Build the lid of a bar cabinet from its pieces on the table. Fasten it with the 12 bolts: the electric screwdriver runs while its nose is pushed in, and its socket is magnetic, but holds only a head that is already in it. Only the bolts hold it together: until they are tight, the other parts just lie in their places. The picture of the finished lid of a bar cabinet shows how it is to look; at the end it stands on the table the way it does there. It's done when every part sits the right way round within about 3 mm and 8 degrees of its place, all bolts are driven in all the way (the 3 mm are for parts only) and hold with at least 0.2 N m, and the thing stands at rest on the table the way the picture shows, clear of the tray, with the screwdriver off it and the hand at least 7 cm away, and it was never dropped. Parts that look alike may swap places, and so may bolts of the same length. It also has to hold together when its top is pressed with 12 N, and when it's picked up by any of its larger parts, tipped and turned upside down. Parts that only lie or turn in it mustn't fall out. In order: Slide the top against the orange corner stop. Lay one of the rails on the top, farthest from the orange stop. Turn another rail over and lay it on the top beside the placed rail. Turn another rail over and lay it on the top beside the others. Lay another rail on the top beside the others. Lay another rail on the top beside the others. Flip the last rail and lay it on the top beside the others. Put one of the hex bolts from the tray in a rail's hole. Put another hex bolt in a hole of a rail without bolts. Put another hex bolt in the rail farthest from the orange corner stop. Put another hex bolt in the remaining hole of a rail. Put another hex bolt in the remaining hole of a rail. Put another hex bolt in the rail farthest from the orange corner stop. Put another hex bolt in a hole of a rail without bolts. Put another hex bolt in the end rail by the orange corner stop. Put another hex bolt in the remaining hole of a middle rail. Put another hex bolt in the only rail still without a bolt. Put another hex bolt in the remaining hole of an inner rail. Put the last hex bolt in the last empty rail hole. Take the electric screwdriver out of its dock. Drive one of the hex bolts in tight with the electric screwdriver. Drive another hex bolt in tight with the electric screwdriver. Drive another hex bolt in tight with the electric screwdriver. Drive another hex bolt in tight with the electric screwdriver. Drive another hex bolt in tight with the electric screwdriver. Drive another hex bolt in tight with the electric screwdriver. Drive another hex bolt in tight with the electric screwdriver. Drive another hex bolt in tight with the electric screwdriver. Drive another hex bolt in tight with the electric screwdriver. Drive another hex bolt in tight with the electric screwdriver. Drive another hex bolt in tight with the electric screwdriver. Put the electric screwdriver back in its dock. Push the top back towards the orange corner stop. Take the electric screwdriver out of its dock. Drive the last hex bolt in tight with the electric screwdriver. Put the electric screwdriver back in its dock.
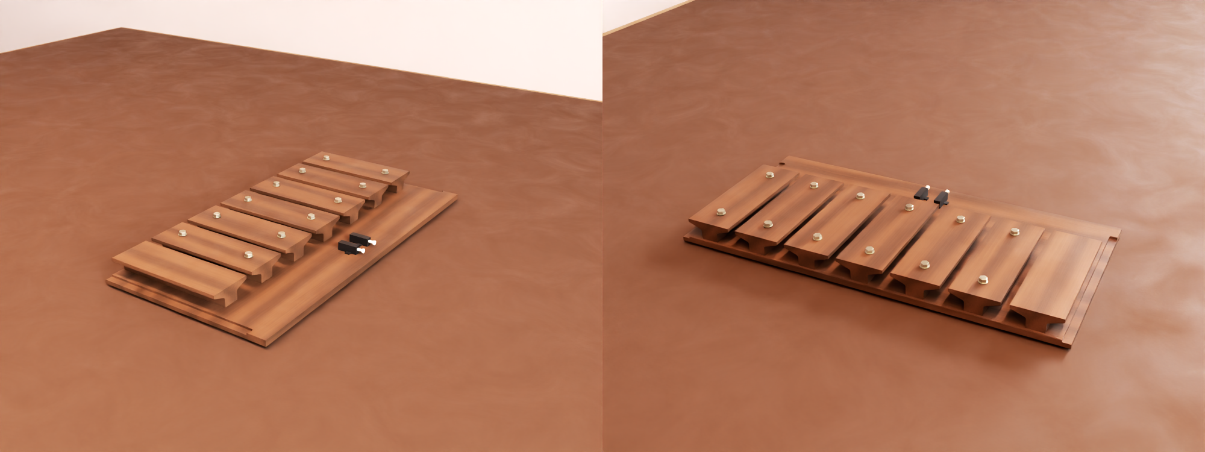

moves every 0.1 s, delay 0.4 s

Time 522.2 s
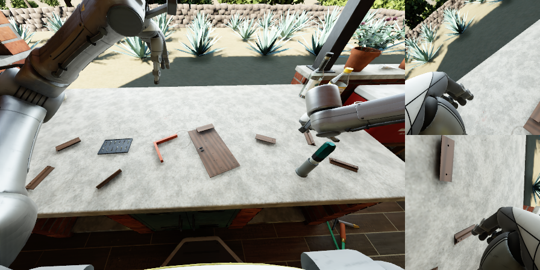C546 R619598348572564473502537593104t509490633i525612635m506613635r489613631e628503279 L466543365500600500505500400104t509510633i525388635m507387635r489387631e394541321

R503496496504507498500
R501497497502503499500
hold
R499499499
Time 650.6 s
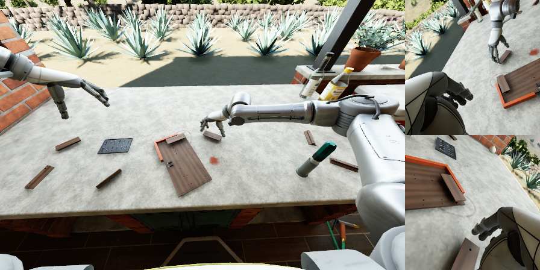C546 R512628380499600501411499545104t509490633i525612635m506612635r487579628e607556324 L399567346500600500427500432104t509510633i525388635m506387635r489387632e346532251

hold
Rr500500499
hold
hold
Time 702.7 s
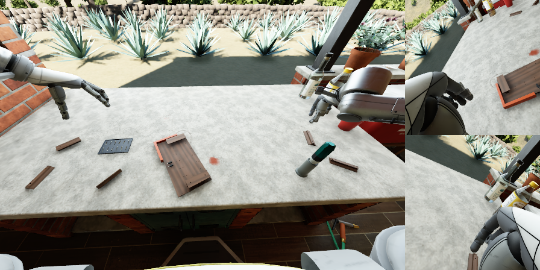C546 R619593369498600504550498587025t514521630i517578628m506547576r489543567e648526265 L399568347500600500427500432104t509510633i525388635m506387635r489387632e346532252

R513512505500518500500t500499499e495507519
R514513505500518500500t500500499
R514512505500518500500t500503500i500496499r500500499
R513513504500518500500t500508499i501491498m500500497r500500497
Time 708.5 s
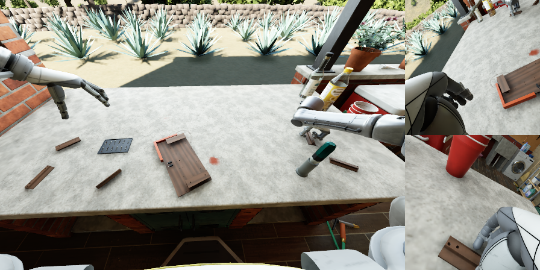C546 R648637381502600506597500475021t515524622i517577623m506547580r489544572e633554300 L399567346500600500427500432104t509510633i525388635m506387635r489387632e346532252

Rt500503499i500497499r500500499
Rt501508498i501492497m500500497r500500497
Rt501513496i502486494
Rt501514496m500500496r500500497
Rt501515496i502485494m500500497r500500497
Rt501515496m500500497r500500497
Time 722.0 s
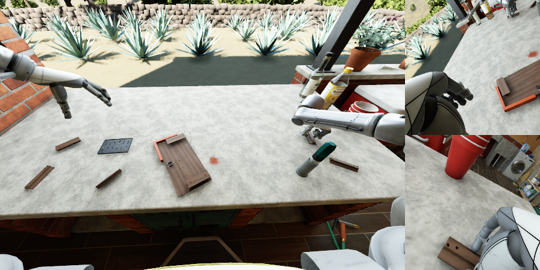C546 R647634380501600506597500475017t516528623i518573624m507548568r489546560e634553300 L402567347501600503424503435104t509510633i525388635m506387635r489387632e346533252

R469480497502498518500t501516495 L532500503510514496500
R468481497502498519500t501516495 L531499504510514496500
R468481496502498519500t501516495i502485494e503488493 L531498504510515495500e506520522
R467481496502498519500t500509498i501493499 L531499504509515495500
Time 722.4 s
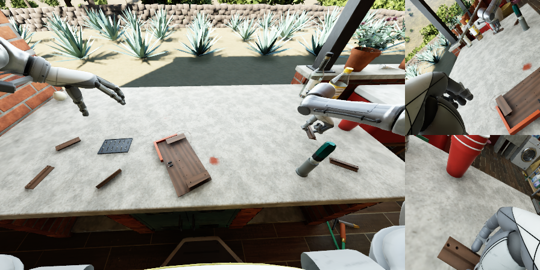C546 R639623380486599508596516476017t516528623i518573624m507548568r489546560e637547296 L415567349509598515413515454104t509510633i525388635m506387635r489387632e346538257

R500499499500500500500t500507499 L500499499500500500500
Rt500506499i501495499
Rt500507498i501493498
Rt500508498
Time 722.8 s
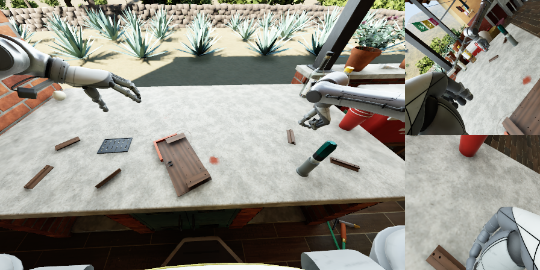C546 R624613378460591510589541479000t519543618i520558618m507548568r489546560e639540292 L429565352519594526406526477104t509510633i525388635m506387635r489387632e348545265

Rt500508498i501493498 L499500499
Rt500509497i501492497
Rt501510496i502491496
Rt501510496i502491496
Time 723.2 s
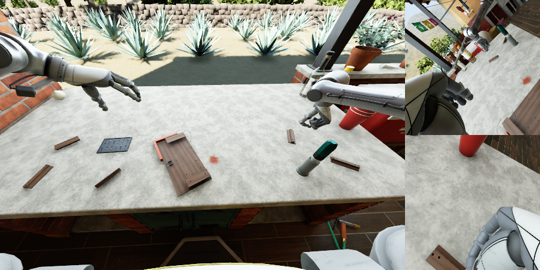C546 R626614379463592510590538479000t519545619i520556620m507548568r489546560e639540292 L427565351518595525407525474104t509510633i525387635m506387635r489387632e348545265

Rt501510496i502491496
Rt501510496i501490496
Rt501511495i500490495
Rt501511496
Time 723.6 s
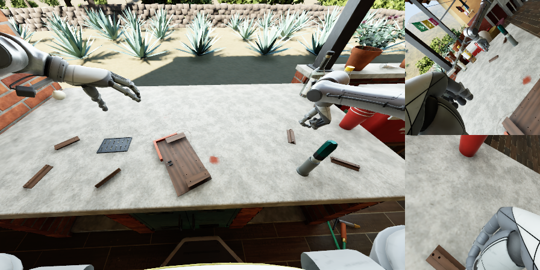C546 R626614379463592510590538479000t519545620i520556621m507548568r489546560e639540292 L427565351518595525407525474104t509510633i525387635m506387635r489387632e348545265

Rt501512495i501490494
Rt501512495i502489494
Rt501512495
Rt501512495i497490495
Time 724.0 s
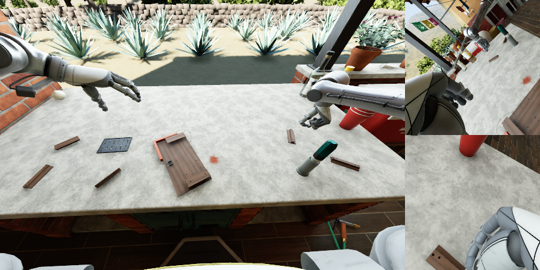C546 R626614379463592510590538479000t519545621i520556622m507548568r489546560e639540292 L427565351518595525407525474104t509510633i525387635m506387635r489387632e348545265

Rt501512495i495492496
Rt501512495
Rt501513495i498489494
Rt501513494i503488493
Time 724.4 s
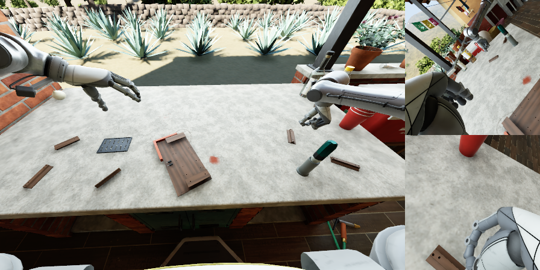C546 R626614379463592510590538479000t519546621i527554621m507548568r489546560e639540292 L427565351518595525407525474104t509510633i525387635m506387635r489387632e348545265

Rt501513494
Rt501513494
Rt501513494
Rt501513494
Rt501513494
Rt501513494
Rt501513494
Rt501513494
Rt501513494
Rt501513494
Rt501513494
Rt501513494
Rt501513494
Rt501513494
Rt501513494
Rt501513494
Rt501513494
Rt501513494
Rt501513494
Rt501513494
Rt501513494
Rt501513494
Rt501513494
Rt501513494
Rt501513494
Rt501513494
Rt501513494
Rt501513494
Rt501513494
Rt501513494
Rt501513494
Rt501513494
Rt501513494
Rt501513494
Rt501513494
Rt501513494
Rt501513494
Rt501513494
Rt501513494
Rt501513494
Rt501513494
Rt501513494
Rt500505497i501495496m500500502r500499502
Rt497488500i498512500m500497505r500498506
Rt496478501i497521501m500499510r500499508
Rt496476501i497523502m500500506r500500507
Ri498515501m499501506r500499505
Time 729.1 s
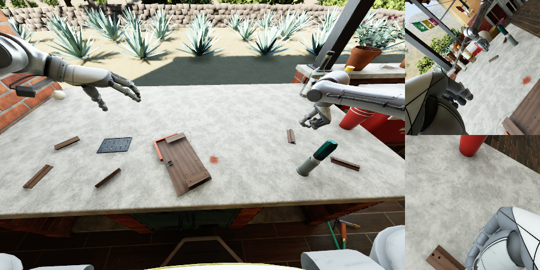C546 R626614379463592510590538479000t519546621i520556623m507548568r489546560e639540292 L427565351518595525407525474104t509510633i525387635m506387635r489387632e348545265

Ri499507500
Rm500500503
hold
hold
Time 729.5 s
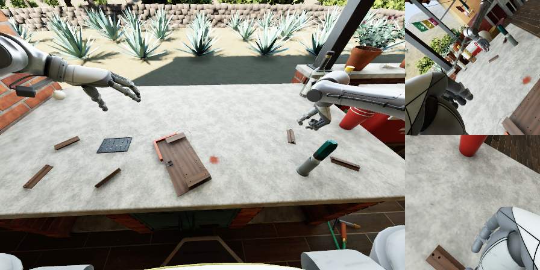C546 R626614379463592510590538479019t516526622i517575624m507547576r489545568e639540292 L427565351518595525407525474104t509510633i525387635m506387635r489387632e348545265

hold
R499494499
R499488499
R498479499500498499500
R495471499501496498500
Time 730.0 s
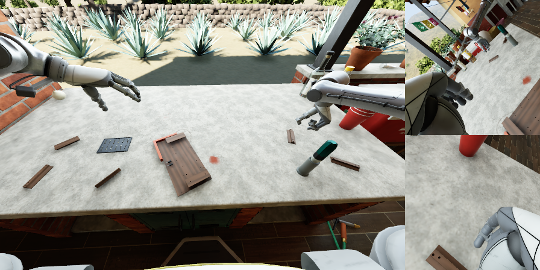C546 R626614379463592510590538479029t515519622i516582624m507547580r489543571e639540292 L427565351518595525407525474104t509510633i525387635m506387635r489387632e348545265

R490468499501491497500
R486467500501487496500
R484467500501484495500
R483468499502483494500
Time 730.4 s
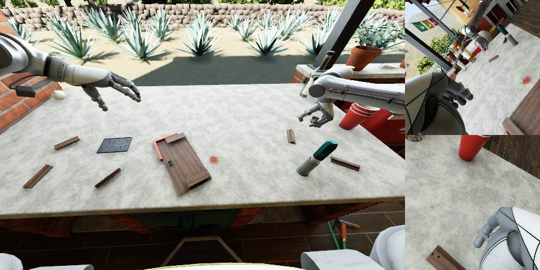C546 R625608379464593510591537481029t515519622i516582624m507547580r489543571e639538291 L427565351518595525407524474104t509510633i525387635m506387635r489387632e348545265

R483469498502482494500
R482469498502482494500e498488500
R482471498502483494500
R481472497502483494500
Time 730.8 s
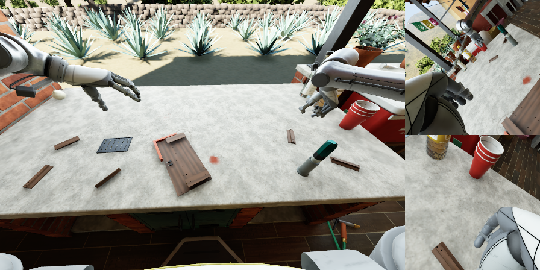C546 R620594379469595505595531501029t515519622i516582624m507547580r489543571e639533290 L427565351518595525407524474104t509510633i525387635m506387635r489387632e348545265

R482472498502482494500
R483472499502482494500
R483473499501483494500
R482474498502483494500
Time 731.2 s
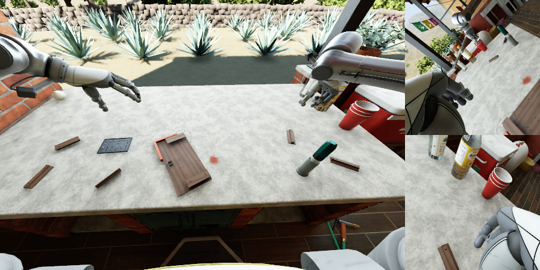C546 R612581378478597501594521527029t515519622i516582624m507547580r489543571e639529289 L427565351518595525407525474104t509510633i525387635m506387635r489387632e348545265

R481475498502482494500
R482477498502482494500
R483479498502484495500
R485482498501486495500
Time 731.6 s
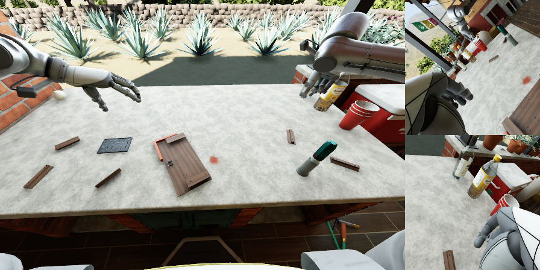C546 R605570378488599498585511552029t515519622i516582624m507547580r489543571e638525288 L427565351518595525407525474104t509510633i525387635m506387635r489387632e348545265

R488485498501489496500
R491489498501492498500e498494501
R496494498501495499500
R499497499
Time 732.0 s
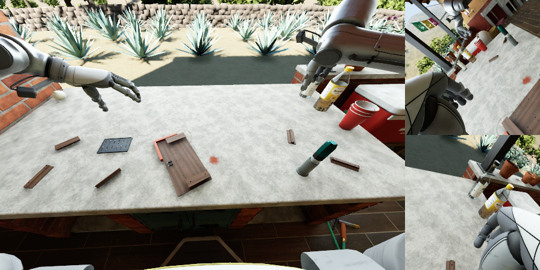C546 R597560377497600499570503572029t515519622i516582624m507547580r489543571e638523288 L427565351518595525407525474104t509510633i525387635m506387635r489387632e348545265

hold
hold
hold
hold
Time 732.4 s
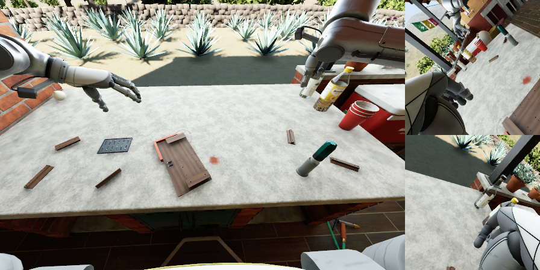C546 R594557377501600500561499579029t515519622i516582624m507547580r489543571e637521288 L427566351518595525407525474104t509510633i525387635m506387635r489387632e348545265

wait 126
R502502498500497500500
R504506499500493500500
R505509499500490501500
R506511498500488501500
R508514499500486501500
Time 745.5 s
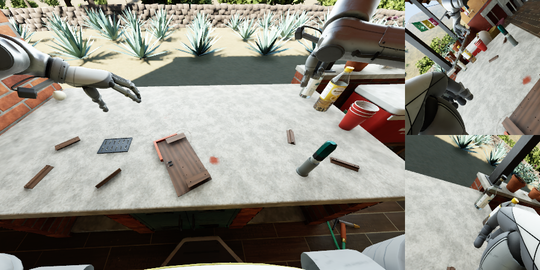C546 R594557377500600500561499579029t515519622i516582624m507547580r489543571e637521288 L427566351518595525407525474104t509510633i525387635m506387635r489387632e348545265

R510516499500483501500t500501500
R510517500500482501500i500499500
R510518500500482501500i500499500
R509518500500482501500t500501500i500498500
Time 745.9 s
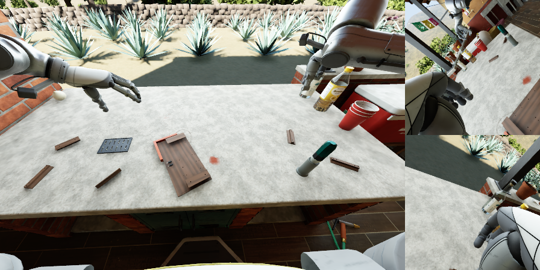C546 R596560377500600500552500585029t515519622i516582624m507547580r489543571e640522284 L427566351518595525407525474104t509510633i525387635m506387635r489387632e348545265

R509518500500482501500t500499500i500499500
R509519500500482502500t500500501
R510519500500482502500
R510520500501482501500t500501500
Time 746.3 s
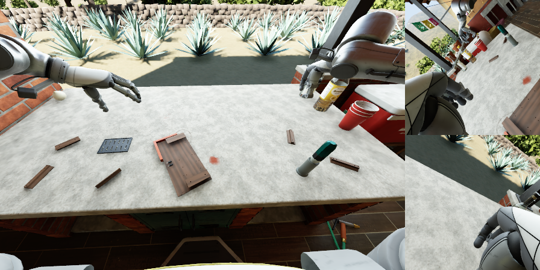C546 R600569377499600499525501597028t515520622i516582624m507547580r489543571e643524277 L427566351518595525407525474104t509510633i525387635m506387635r489387632e348545265

R510521500501482501500t500499500
R509520499500482501500i500499500
R509520499500482501500t500503500i501495499m500500498r500500499
R509520500500482501500t500501500i500501500m500500499
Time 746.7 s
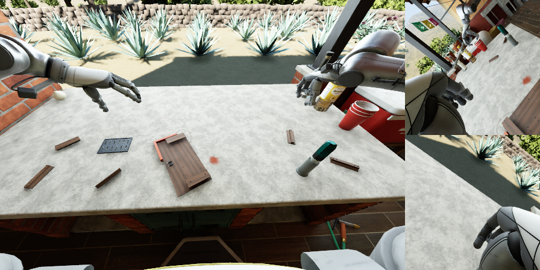C546 R604577377498600498498502600028t515520623i517581624m507547580r489543571e645526273 L427566351518595525407525474104t509510633i525387635m506387635r489387632e348545265

R509521500500482501500i500502500m500500501r500500501
R508522500500481501500m500500501
R508523500500481501500e497509514
R508522500500482500500
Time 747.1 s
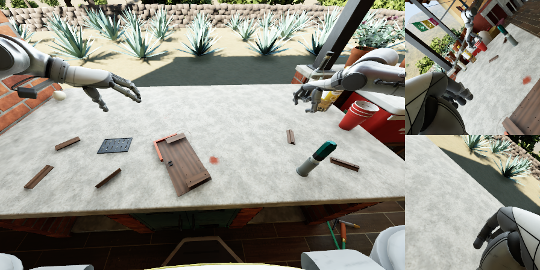C546 R608587378497600497470502595027t515520623i517579623m507547580r489544571e646528272 L427566351518595525407525474104t509510633i525387635m506387635r489387632e348545265

R508521499500482500500t500501500i500499500
R509522499499482501500
R509522500499482501500
R508523501500481500500
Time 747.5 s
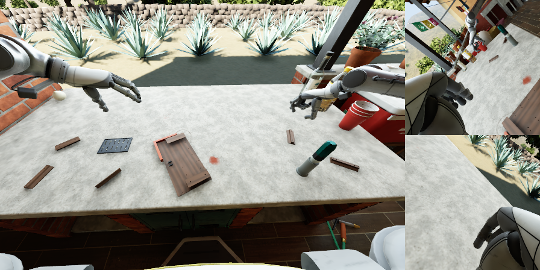C546 R612597378496600496444501583027t515520623i517581623m507547580r489543572e645532276 L427566351518595525407525474104t509510633i525387635m506387635r489387632e347545265

R508523502500481500500
R509524502500482500500
R509525501499483500500
R507525500499487500500
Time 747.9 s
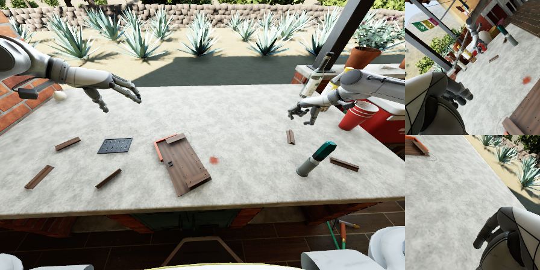C546 R616607378496600495424501565026t515521623i517580623m507547580r489544572e644539282 L427566351518595525407525474104t509510633i525387635m506387635r489387632e347545265

R504526499500491500500e489516517
R502521499 Le501505503
R501514499500498499500
R500507499e496504506
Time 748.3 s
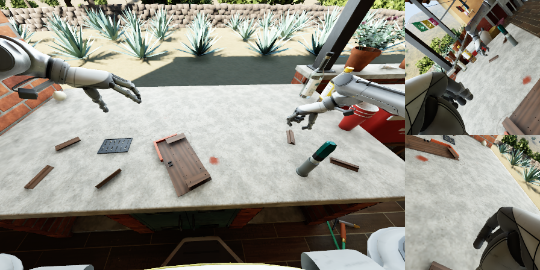C546 R620618379497600494409500541026t515521623i517580623m507547580r489544572e639549291 L427566351518595525407524474104t509510633i525387635m506387635r489387632e347545264

hold
R499499499
hold
hold
